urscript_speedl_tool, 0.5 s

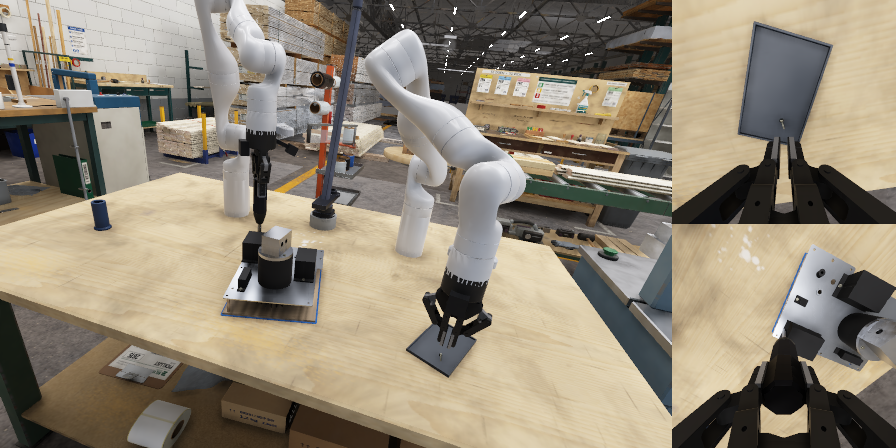R -174 273 852, -1 100 -1, 40 0 -92, 34. L 267 430 515, 0 100 0, 89 0 -47, 8. Camera 501, 4 39 92, 99 -10 0

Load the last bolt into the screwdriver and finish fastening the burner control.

speedl(in_tool([0.000, 0.000, 0.000, 0.00, 0.00, 0.00]), a=5) # right
rq_move(183) # right
speedl(in_tool([0.001, 0.000, 0.031, 0.00, 0.00, -0.34]), a=5) # left
rq_move(228) # left
